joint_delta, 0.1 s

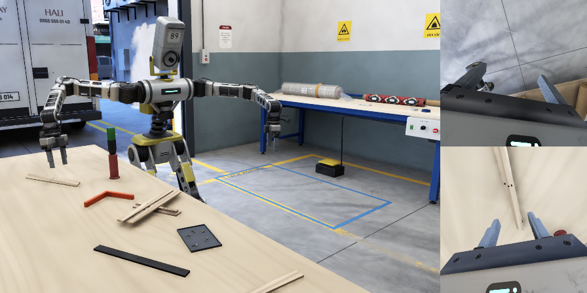R joints 73 122 -97 98 -77 62 -59, 173 -613 852, 14 4 -99, -49 87 -4, 59. L joints 84 49 -94 70 89 -81 -98, 533 343 847, 0 -1 -100, 87 -49 1, 110. Torso joints 371. Base. Camera 1831 -981 1306, -77 59 -24, 61 80 -1

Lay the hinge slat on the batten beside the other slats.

R490532456504468441478490 B500500500
